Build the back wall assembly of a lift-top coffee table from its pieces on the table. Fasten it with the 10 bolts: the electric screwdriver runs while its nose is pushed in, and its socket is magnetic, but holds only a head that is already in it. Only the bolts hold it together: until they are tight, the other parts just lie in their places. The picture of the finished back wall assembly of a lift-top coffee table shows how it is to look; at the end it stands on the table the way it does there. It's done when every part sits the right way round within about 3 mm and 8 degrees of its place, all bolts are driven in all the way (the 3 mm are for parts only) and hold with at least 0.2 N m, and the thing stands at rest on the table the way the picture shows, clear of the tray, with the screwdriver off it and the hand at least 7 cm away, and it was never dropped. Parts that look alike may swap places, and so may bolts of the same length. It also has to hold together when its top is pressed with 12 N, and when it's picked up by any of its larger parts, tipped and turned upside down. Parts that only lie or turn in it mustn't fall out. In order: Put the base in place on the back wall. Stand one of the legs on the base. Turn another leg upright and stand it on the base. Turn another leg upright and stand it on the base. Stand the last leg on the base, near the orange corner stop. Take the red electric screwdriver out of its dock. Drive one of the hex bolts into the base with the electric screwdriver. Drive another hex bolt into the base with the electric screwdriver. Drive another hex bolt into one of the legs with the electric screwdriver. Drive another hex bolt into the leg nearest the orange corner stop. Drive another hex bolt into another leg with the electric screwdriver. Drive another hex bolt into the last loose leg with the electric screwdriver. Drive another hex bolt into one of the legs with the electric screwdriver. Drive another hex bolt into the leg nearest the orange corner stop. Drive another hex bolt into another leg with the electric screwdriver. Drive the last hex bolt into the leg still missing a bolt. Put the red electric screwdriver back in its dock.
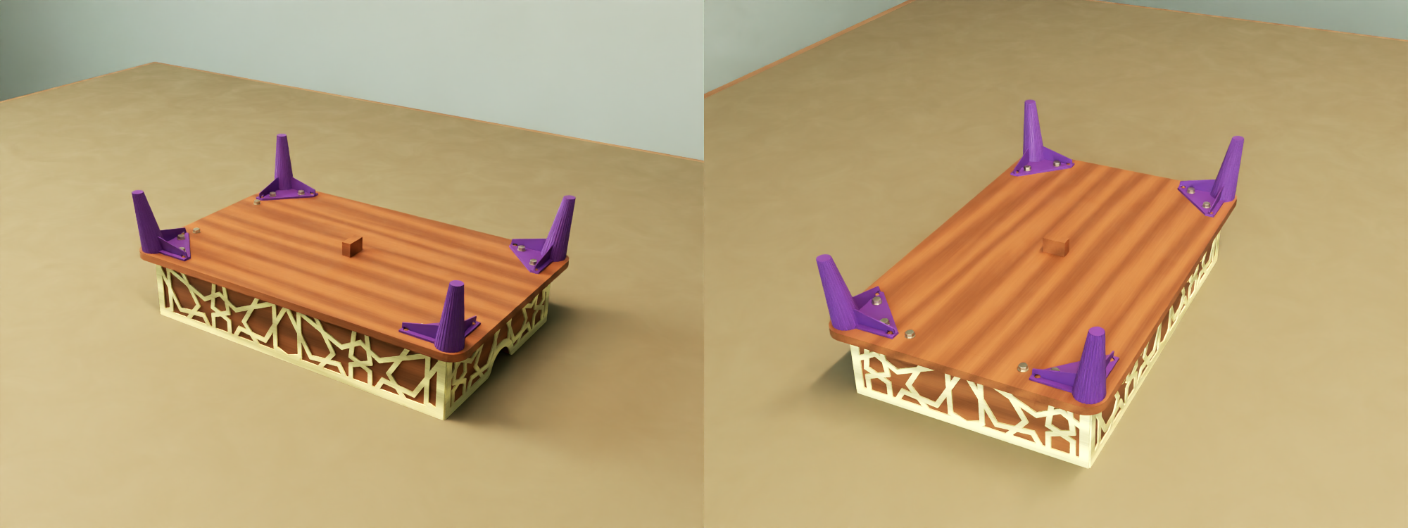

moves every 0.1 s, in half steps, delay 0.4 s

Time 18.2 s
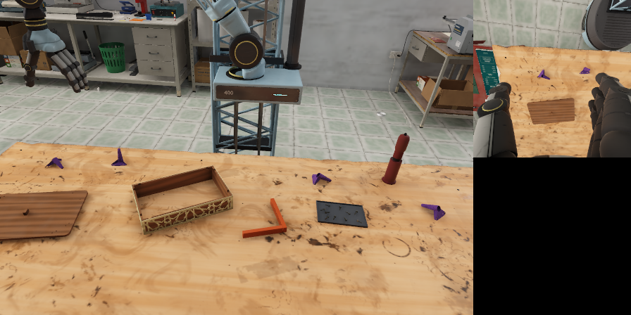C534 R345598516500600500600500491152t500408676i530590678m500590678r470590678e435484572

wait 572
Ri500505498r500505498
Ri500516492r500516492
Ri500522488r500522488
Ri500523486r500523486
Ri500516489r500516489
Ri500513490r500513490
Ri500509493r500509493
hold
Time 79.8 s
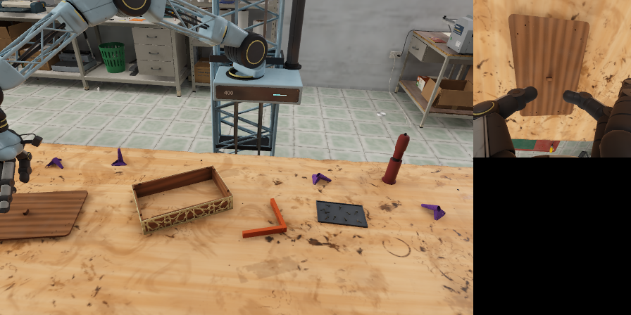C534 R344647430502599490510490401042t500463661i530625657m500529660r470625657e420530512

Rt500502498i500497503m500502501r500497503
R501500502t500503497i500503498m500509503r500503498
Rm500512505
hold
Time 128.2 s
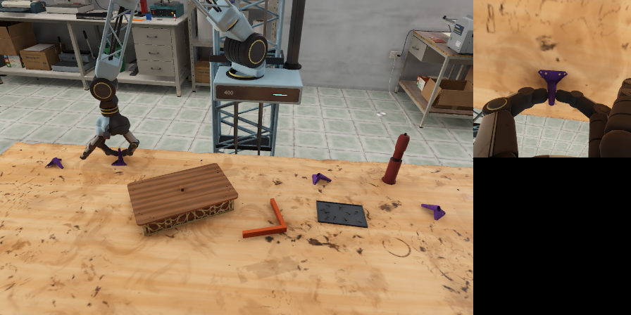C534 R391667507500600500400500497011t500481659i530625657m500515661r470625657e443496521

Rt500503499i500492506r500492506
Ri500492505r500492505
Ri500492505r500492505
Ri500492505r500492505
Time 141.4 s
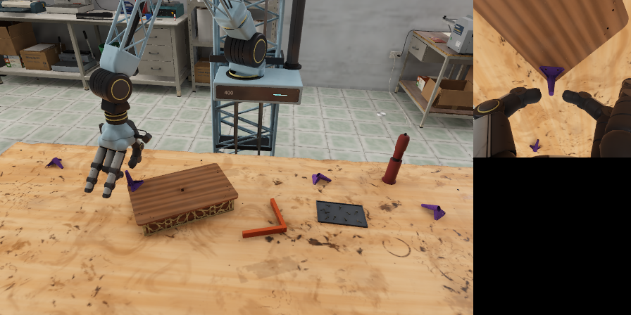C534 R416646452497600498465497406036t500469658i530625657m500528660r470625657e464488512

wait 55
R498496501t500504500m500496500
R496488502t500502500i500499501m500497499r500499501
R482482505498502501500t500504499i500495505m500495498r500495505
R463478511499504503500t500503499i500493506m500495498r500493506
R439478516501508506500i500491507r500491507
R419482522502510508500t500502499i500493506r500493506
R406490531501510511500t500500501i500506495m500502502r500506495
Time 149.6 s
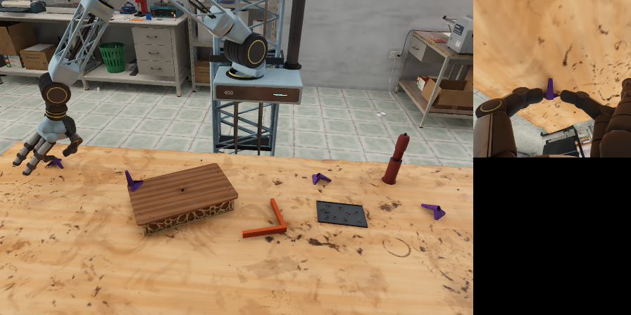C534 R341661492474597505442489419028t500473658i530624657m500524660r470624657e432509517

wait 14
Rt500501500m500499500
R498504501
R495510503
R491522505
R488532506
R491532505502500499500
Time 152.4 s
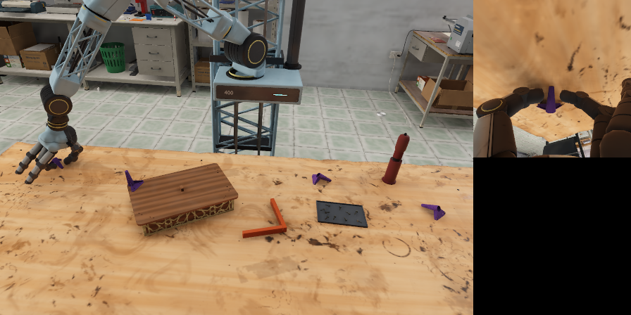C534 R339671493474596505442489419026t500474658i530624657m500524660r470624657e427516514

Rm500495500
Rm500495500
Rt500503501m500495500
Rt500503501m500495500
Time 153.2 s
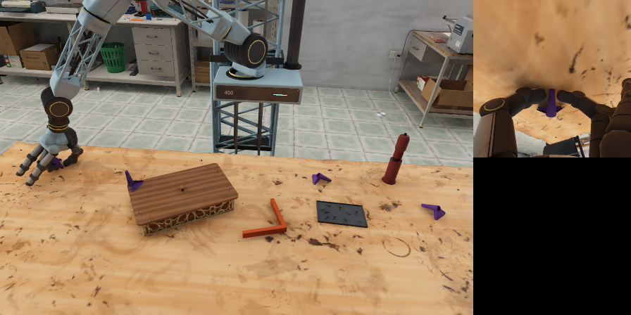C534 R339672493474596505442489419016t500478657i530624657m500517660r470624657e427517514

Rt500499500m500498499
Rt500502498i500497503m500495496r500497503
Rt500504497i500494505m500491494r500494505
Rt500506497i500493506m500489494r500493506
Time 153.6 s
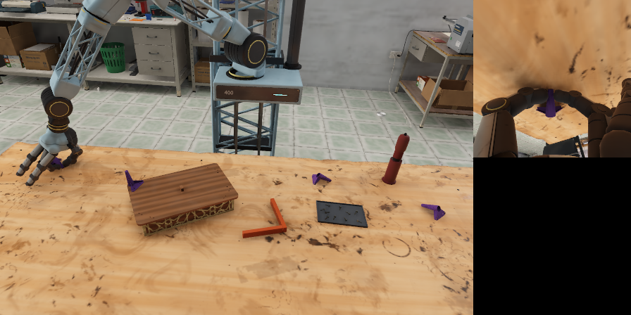C534 R339672493474596505442489419007t500482658i530624657m500512661r470624657e427517514

Rt500506498i500492506r500492506
Rt500506498i500492506r500492506
Ri500492506m500491496r500492506
Rt500503500i500492505m500495498r500492505
Rt500502500i500492505m500496499r500492505
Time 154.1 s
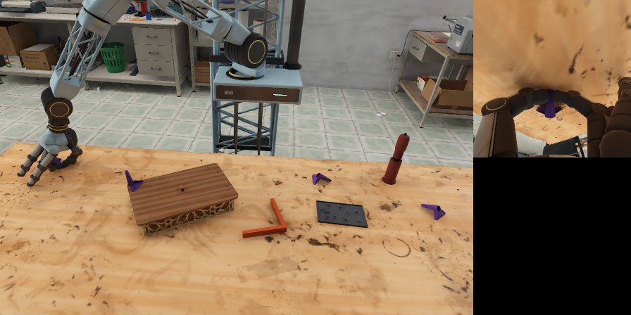C534 R339673493474596505442489419004t500482656i530619661m500510659r470619661e427517514

Ri500497502m500496498r500497502
Ri500501500r500502499
Ri500502499r500504498
Rr500504498
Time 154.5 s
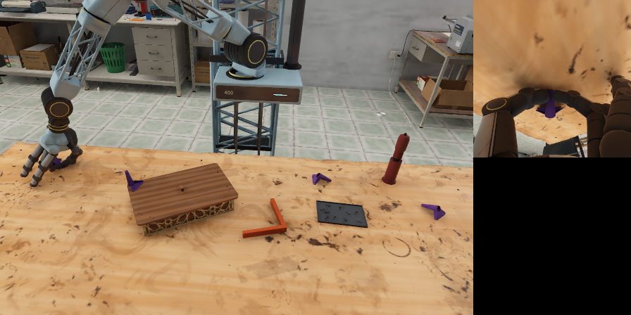C534 R339673493474596505442489419004t500483657i530611668m500510660r470610668e427517514

Ri500502499
Ri500502499r500501499
Ri500501499r500502498
Ri500502498
Rr500501499
Ri500500499
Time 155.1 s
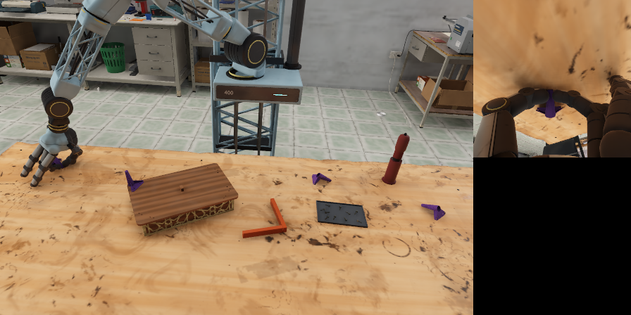C534 R339673493474596505442488419005t500482657i530611668m500510660r470612668e427517514

hold
Ri500499501
hold
hold
hold
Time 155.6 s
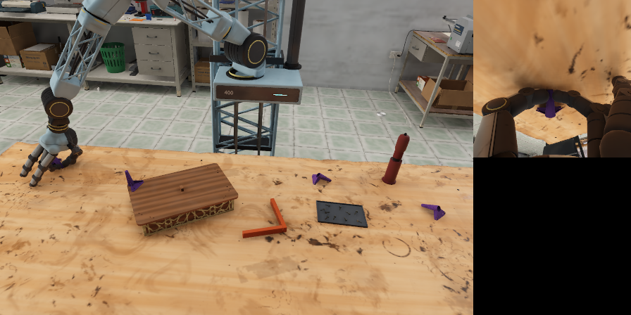C534 R339673493474596505442489419005t500482657i530612666m500510660r470613666e427517514

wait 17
R500502500
R500496500
R500490500
R500484500
R500480500t500503499m500495498
R502478499t500504499m500495498r500499501
R502476499t500504498i500498501m500494497r500497502
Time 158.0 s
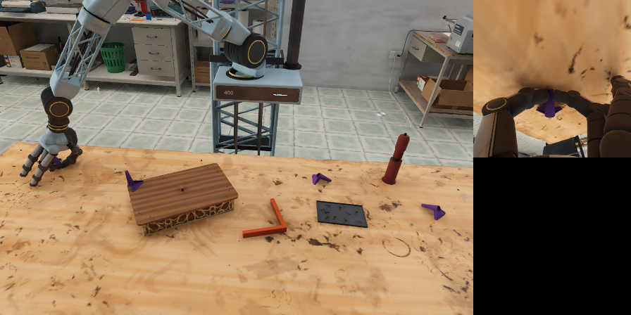C534 R339672493474596505442489419005t500482657i530612667m500510660r470612666e427517514

R504468495496500493500t500505498i500496502m500493496r500496503
R506462490491500487500i500495503m500492496r500495503
R508458485486500478500t500506497i500495503m500491495r500495503
R513462482482498471500i500495503m500490495r500495503
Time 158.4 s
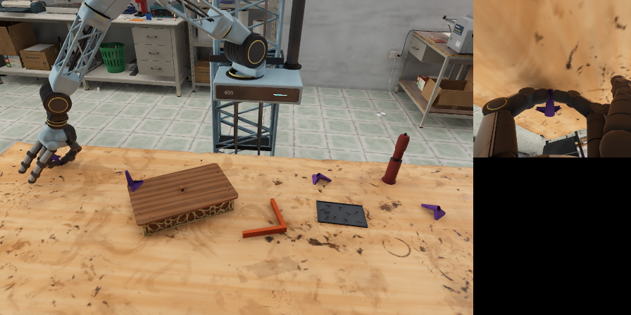C534 R339668493474596505442488419004t500483658i530612667m500510660r470612667e428514515

R514468479481498467500t500507497i500494503m500489494r500494503
R514472479478498466500i500494503r500494503
R514476475477498465500t500508496i500494503m500488493r500494503
R514480475477498465500i500495503r500494503
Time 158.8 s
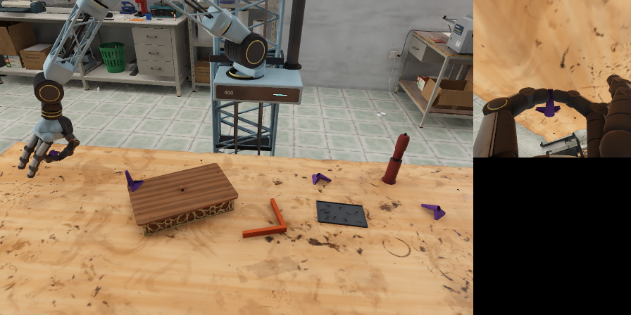C534 R341661491484599499441490420003t500483658i530606670m500510660r470607670e426510523

R515486476477498465500t500507496i500495503
R517488476477498465500r500496502
R516488478477498465500i500497501
R515490476478498466500r500498501
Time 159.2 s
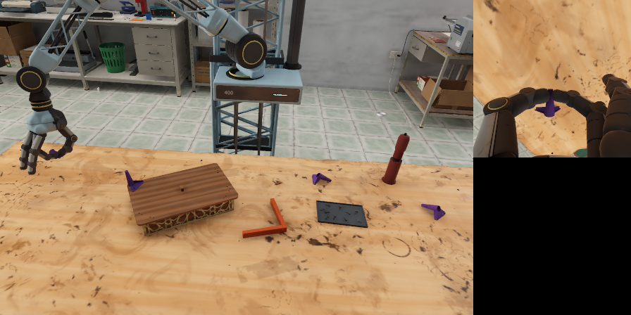C534 R344655486507599485440492420003t500483658i530600674m500510661r470600674e418511537

R517494476478498466500
R518496475478498466500
R518498475477498465500
R518498475477498465500
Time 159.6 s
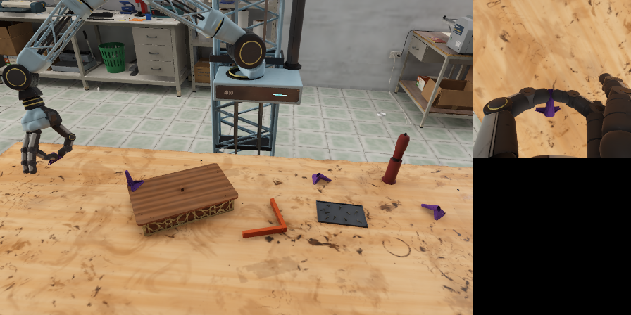C534 R348652481529591471440494420003t500483658i530595676m500510661r470596676e409519546

R518500475477498465500
R518502475478498466500
R518504475478498466500
R518504475478498466500
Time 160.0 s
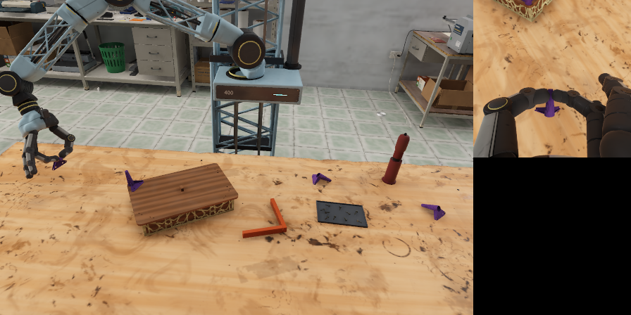C534 R352651475549577460440497420003t500484658i530595676m500509661r470595676e401531552

R518506475479498464500
R520508474479498464500
R518512475480498465500
R519514476479498468500
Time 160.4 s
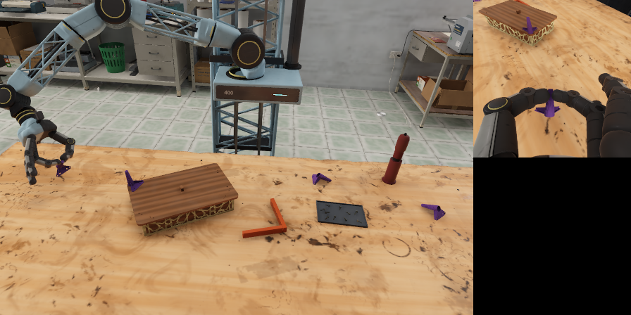C534 R356651470565557451441498419003t500484658i530595676m500509661r470595676e394546555

R517516480481500472500
R514518484485500476500
R510518488493500486500
R509518491496500493500
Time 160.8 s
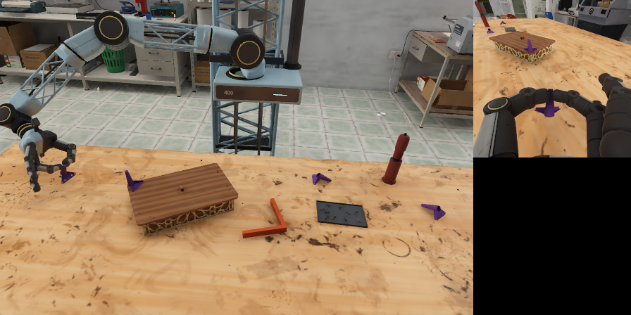C534 R360652464577534446442501418003t500484658i530595676m500509661r470595676e390565555

R504510495
hold
hold
R502500499
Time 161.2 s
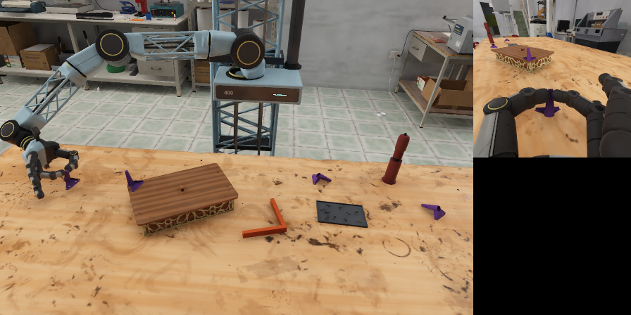C534 R362655461581519444443502418003t500484658i530595676m500509661r470595676e388579553

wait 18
R504500498
R506500495
R512500489
R518500486498500501500
R518502486
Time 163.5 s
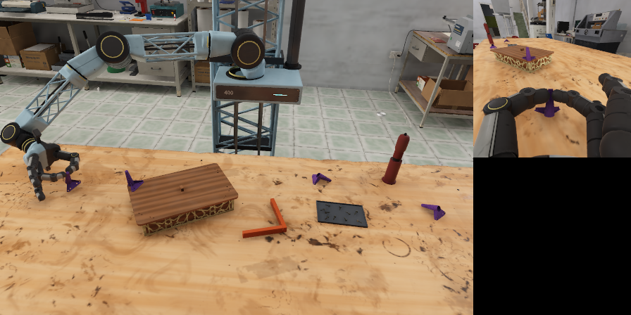C534 R363656461581518444443502418003t500484658i530595676m500509661r470595676e388581553

R512506489
R504510495
R498510501
R492508506
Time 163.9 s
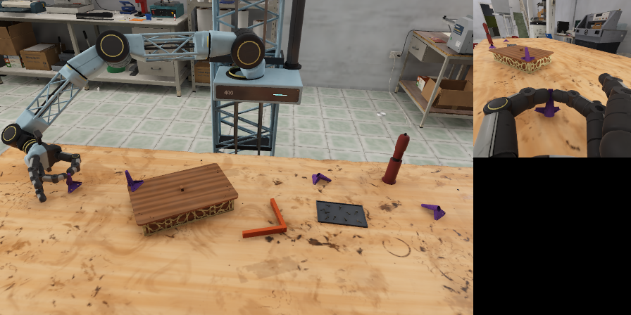C534 R365656459581518444443501418003t500484658i530595676m500509661r470595676e389580553

R492506506
R490506507
R490506507
R492508506
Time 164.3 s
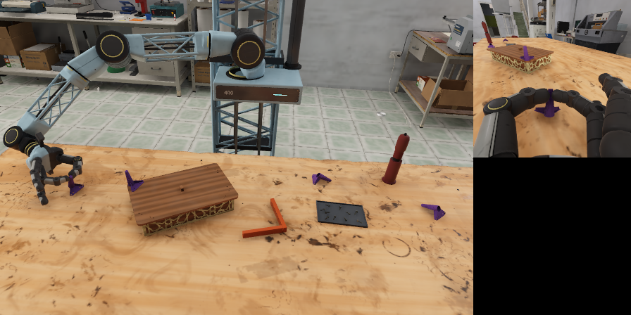C534 R366658458581518444443501418003t500484658i530595676m500509661r470595676e389581552

R491508505
R492510506
R492510506
R491510505
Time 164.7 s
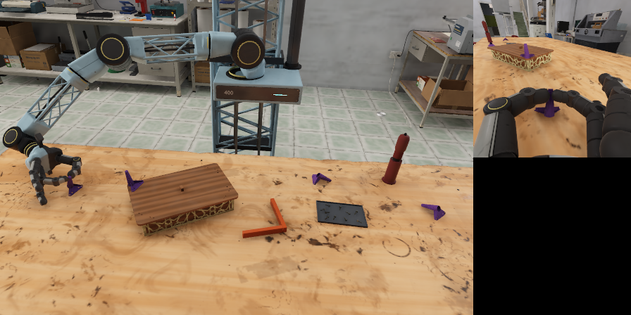C534 R364659459581518444443501418003t500484658i530595676m500509661r470595676e389583552

R491512505
R493512504
R493512504t500504498i500503499m500492495r500502499
R495512503t500502499i500508496m500494497r500508496
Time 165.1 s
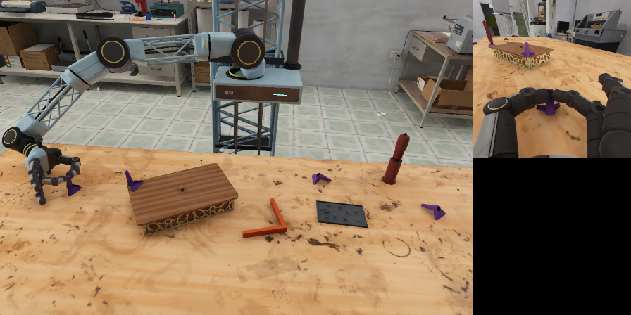C534 R362660461581517444443501418003t500484658i530595676m500509661r470595676e389586552

R496510502i500511494r500511494
Rt500503499i500511494r500512494
Ri500509495r500509495
Ri500506497r500506496
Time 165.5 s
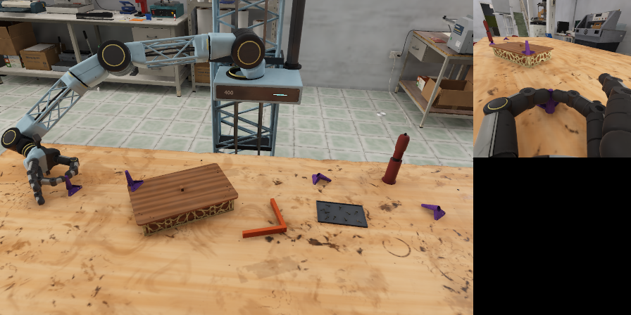C534 R360661462581517444443501418003t500484658i530595676m500510661r470595676e389589551

Ri500504498
Rr500502498
Ri500501499
hold
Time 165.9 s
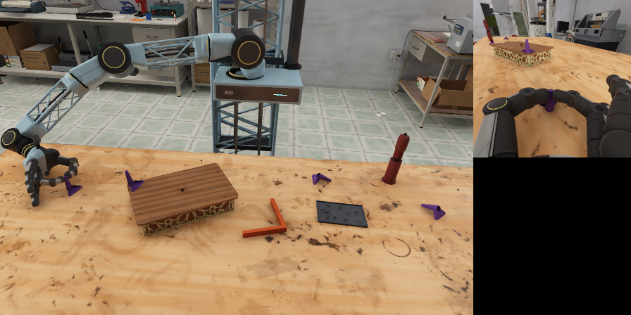C534 R360662462581517444443501418004t500483658i530607670m500510661r470608669e389590551

Rr500501500
Rt500502499m500496497
Rt500501500m500499500
Rt500499500m500501500r500499500
hold
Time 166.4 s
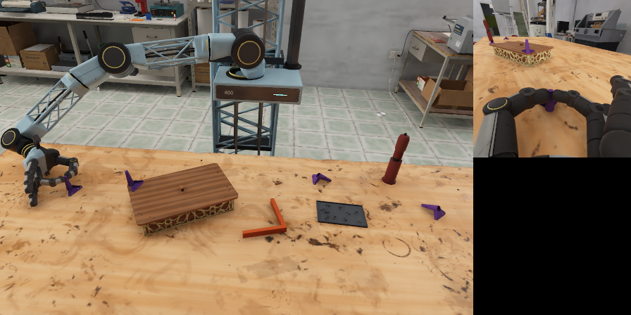C534 R360662462581517444443501418004t500483658i530611667m500510661r470611667e389590551

Rt500499500m500501500
Rt500498500m500501500
Rt500496500m500504500
Rt500493500i500505497m500509500r500505497
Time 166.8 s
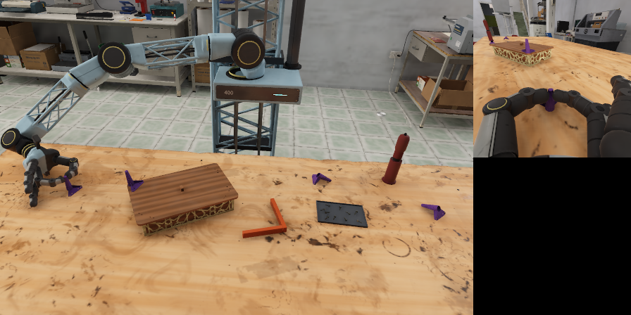C534 R360662462581518444443501418005t500482658i530611667m500511661r470611667e389590551

Rt500491500i500509494m500512499r500508495
Rt500489501i500510493m500512499r500510493
Rt500488501i500507494m500512499r500508494
Rt500489502i500504496m500510500r500506495
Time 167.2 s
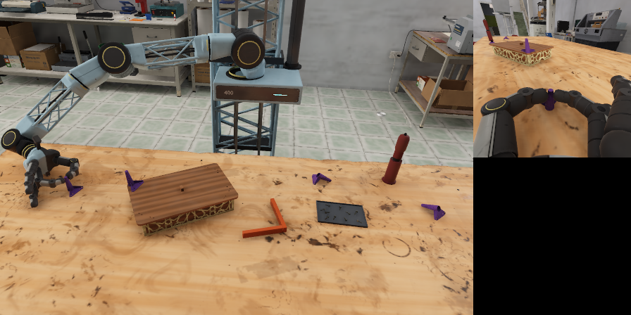C534 R360663462581518444443501418010t500480658i530611667m500513661r470611667e389590551

Rt500493501i500503497
Rt500498500i500505496
Rt500501499
hold
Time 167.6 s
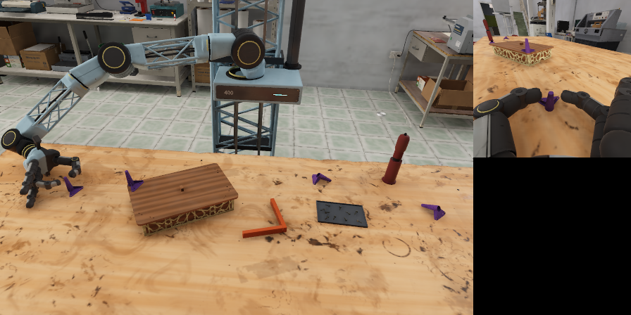C534 R360663462581518444443501418036t500468659i530621660m500527660r470622659e389590551

Ri500501499
hold
hold
hold
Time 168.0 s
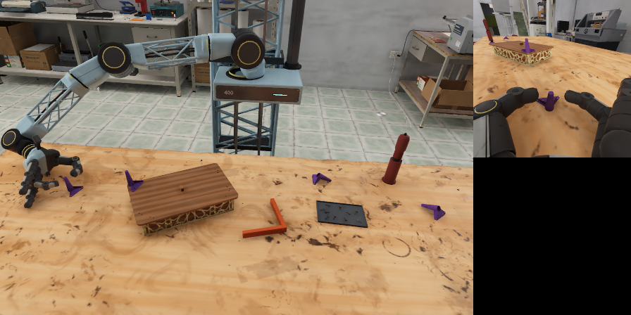C534 R360663462581518444443501418044t500465658i530624657m500532660r470624657e389590551

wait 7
R501496502t500502500m500499500
R501488502
R500476500504498507500
R501462497509498518500m500499500
R504458498518496531500e503384505
R506464499525494543500e508366519
R506474499529494550500e513370525
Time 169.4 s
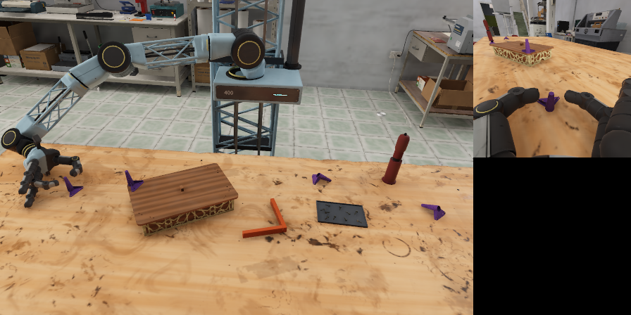C534 R360662462581517444443501418042t500466658i530625657m500532660r470624657e389589552

R505480497531494554500e518376522
R506488499531494554500
R506488495531492554500
R509498495531492556500e555372451
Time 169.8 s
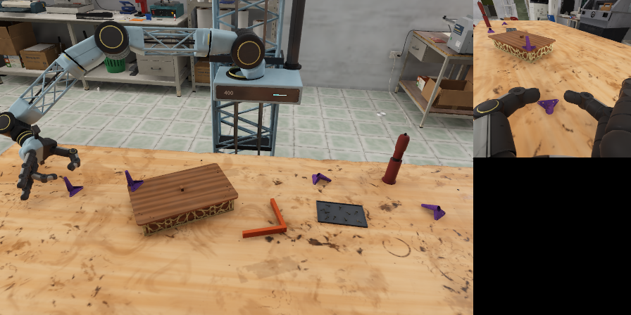C534 R360655462577538449445499417041t500467658i530625657m500531660r470624657e389569553

R509500495532492558500
R508504498533492559500
R509506495532492558500
R508510494531494554500
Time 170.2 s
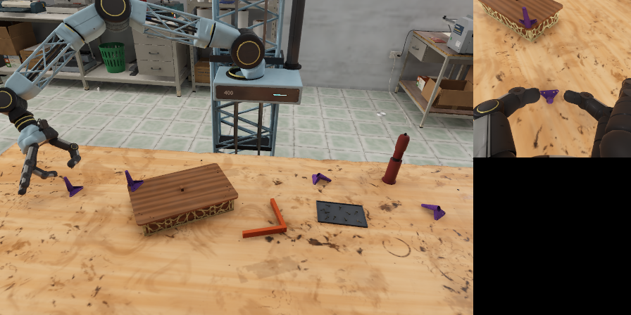C534 R361654462558573463449498414040t500467658i530625657m500531660r470624657e395544553

R507512496526496545500
R507512496520496535500
R504512498514496522500
R502510499509498513500
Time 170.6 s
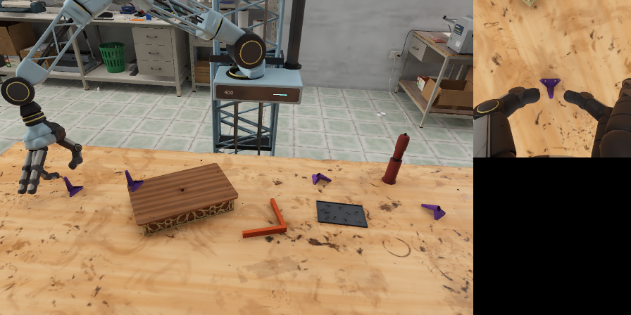C534 R362655461526595484454498411040t500467658i530625657m500531660r470624657e409522540

hold
hold
hold
hold
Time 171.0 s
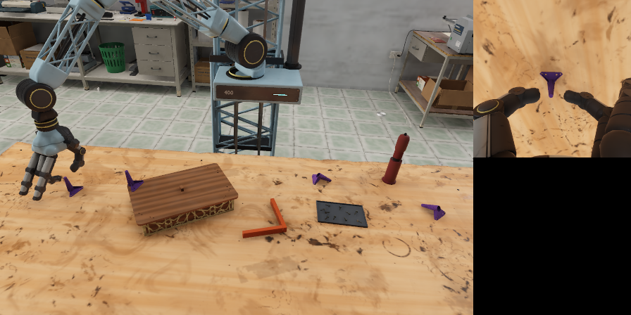C534 R362657461502600498457499410040t500467658i530625657m500531660r470624657e421513526

hold
hold
hold
hold
hold
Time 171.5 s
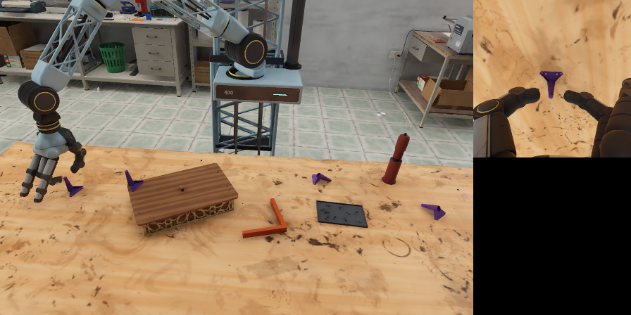C534 R363658461500600500458500409040t500467658i530625657m500531660r470624657e423513524

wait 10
R500502500t500504500m500496500
R498504501t500505500m500495500
R494510505500498500500t500505500m500495500
R490516507t500504500m500496500
R489522508500496500500m500497500
R489524506t500499499m500499499
R491524505t500501499i500497503m500496499r500496503
R496524502t500502498i500493506m500495498r500493506
